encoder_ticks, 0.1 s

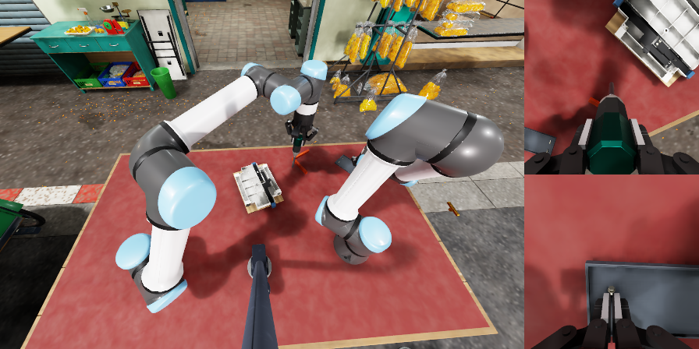R joints -40 10 137 156 91 8, 468 -596 31, 11 -11 -99, 75 66 1, 1. L joints 47 32 52 83 89 17, 442 -195 316, -3 0 -100, 50 87 -1, 33. Camera -89 -5 852, 56 -4 -83, -6 -100 0
1588,2161,3608,3823,3084,2138,1,2586,2416,2645,2996,3066,2246,33

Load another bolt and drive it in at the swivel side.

1592,2116,3590,3754,3086,2142,0,2587,2415,2644,2996,3067,2246,0
